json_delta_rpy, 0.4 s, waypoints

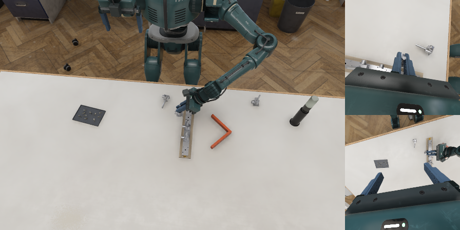R 402 -110 483, -1 0 -100, 0 100 0, 110. L 482 96 97, 5 -68 -73, -100 -6 -1, 8. Base. Camera 1078 169 1035, -51 -9 -86, -12 99 -3

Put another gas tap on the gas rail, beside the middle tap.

{"right": {"position": {"x": 0.0, "y": 0.0, "z": 0.1}}, "left": {"position": {"x": -2.3, "y": 44.9, "z": -15.6}, "rotation": {"roll": -0.1, "pitch": 0.0, "yaw": -3.2}, "grip": 0.00}}
